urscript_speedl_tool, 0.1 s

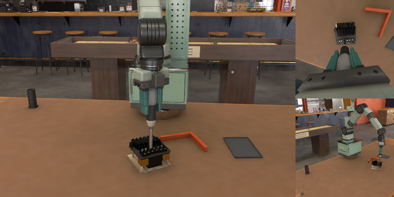R 9 304 809, -1 100 0, 85 0 53, 35. Camera 502, 0 32 95, 100 0 0

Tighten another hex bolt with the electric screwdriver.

speedl(in_tool([0.000, 0.000, 0.000, 0.00, 0.00, 0.00]), a=5)
rq_move(255)
